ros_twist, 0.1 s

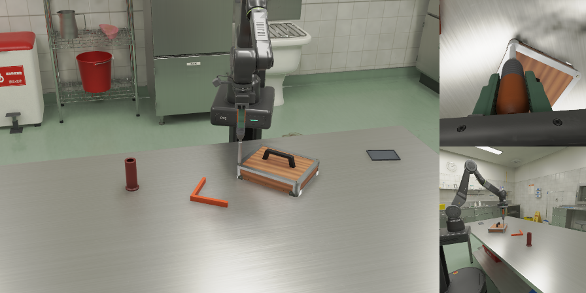R 529 37 224, 1 0 -100, -99 -12 -1, 30. Base. Camera 2184 189 1005, -88 -12 -47, -14 99 1

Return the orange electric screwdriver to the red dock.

twist: {linear: {x: 0.025, y: -0.053, z: 0.055}, angular: {x: 0.00, y: 0.00, z: 0.00}}
gripper: {position: 0.000}
cmd_vel: {linear: {x: 0.000, y: 0.000}, angular: {z: 0.00}}
